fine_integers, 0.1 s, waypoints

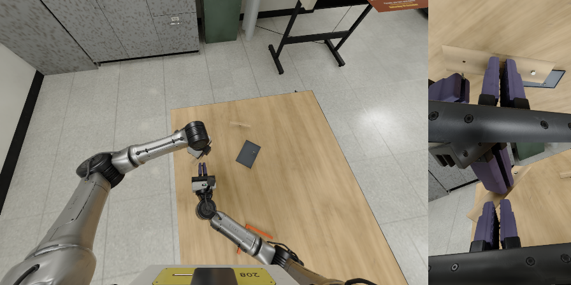R 361 54 957, 99 11 -12, 10 -98 -16, 6. L 429 60 964, -1 0 -100, 82 -58 -1, 7. Base. Head 0 69. Camera 216 0 1612, 37 0 -93, 0 -100 0
36066,5352,95668,-22213,470,-19568,633,42884,5976,96379,-27861,-14429,113,662,0,0,0,1,11958

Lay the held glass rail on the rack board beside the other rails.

35867,7655,97484,-21818,112,-22089,631,42927,5858,96429,-27900,-14411,105,0,-24,-3,6,90,11963
